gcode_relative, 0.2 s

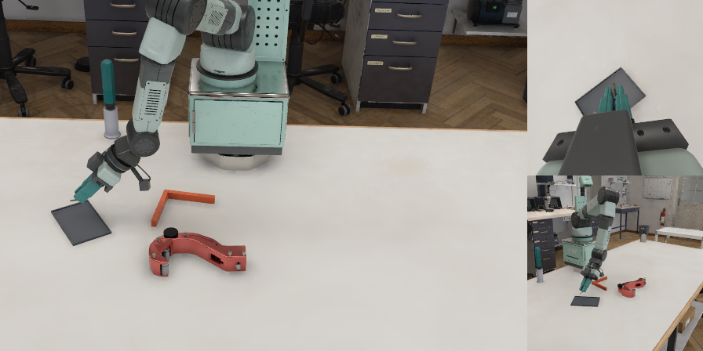R 315 -372 69, 3 -68 -73, -100 -4 0, 8. Camera 1730 -38 1091, -83 6 -56, 4 100 5

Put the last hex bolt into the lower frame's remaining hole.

G91 G1 X11.7 Y26.7 Z23.8 A7.4 B0.6 C8.6 S5.9
